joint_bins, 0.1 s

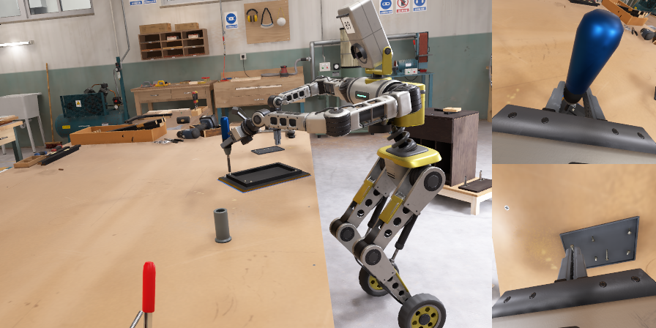R joints 58 92 -68 106 -92 81 -86, 343 -469 38, 0 0 -100, 98 18 0, 2. L joints 81 13 -79 61 -101 34 -1, 669 -62 154, 57 -63 -52, -74 -67 0, 34. Torso joints 299. Base. Camera 937 1622 521, -19 -95 -26, -97 22 -8

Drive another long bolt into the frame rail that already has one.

130 129 130 128 129 132 128 10 128 128 128 128 127 127 128 57 128 128 128 128
